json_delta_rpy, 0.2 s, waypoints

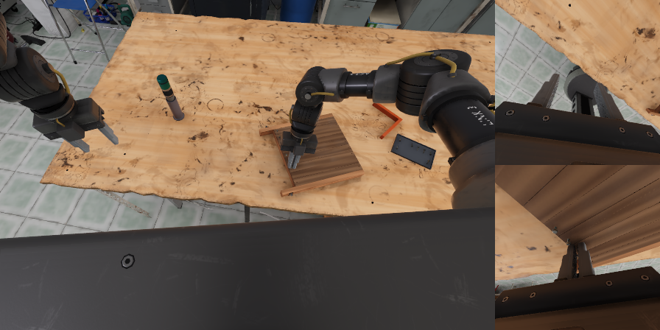R 433 -183 47, -37 9 -93, -17 -98 -3, 6. L 419 350 269, 0 0 -100, 26 -96 0, 60. Base. Camera 112 -4 726, 44 -3 -90, -6 -100 0

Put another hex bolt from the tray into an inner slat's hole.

{"right": {"position": {"x": -0.7, "y": 0.6, "z": -0.7}, "rotation": {"roll": 0.1, "pitch": -0.3, "yaw": 0.0}, "grip": 0.11}, "left": {"position": {"x": -0.5, "y": 0.0, "z": -0.3}}}
